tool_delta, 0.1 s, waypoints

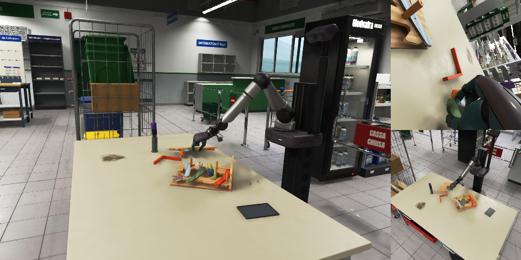R 22 506 1677, -22 90 39, -95 -11 -28, 10, tips 16 30 124, 16 65 125, 7 45 63, -10 43 56, -22 42 51. Base. Camera 573, 1 22 98, 100 -3 0

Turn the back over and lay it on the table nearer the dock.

R508497516497501502490t504530488i505471487m500500500r500500500l501499501 B500500500
